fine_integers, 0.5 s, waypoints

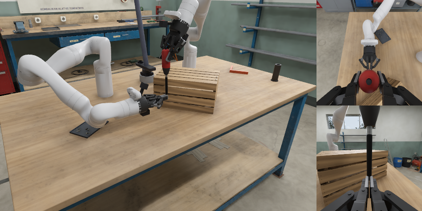R 481 -221 107, 0 100 0, 100 0 0, 2. L 482 -204 302, 0 -52 -86, -100 0 0, 37. Camera 1245 -787 534, -73 52 -44, 58 82 0
48126,-22093,10671,-12113,-12082,-12072,170,48220,-20428,30187,19165,-19157,5360,3687

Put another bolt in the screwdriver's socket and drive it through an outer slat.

48125,-22089,10782,-12082,-12056,-12093,0,48216,-20429,29576,19161,-19150,5357,2706
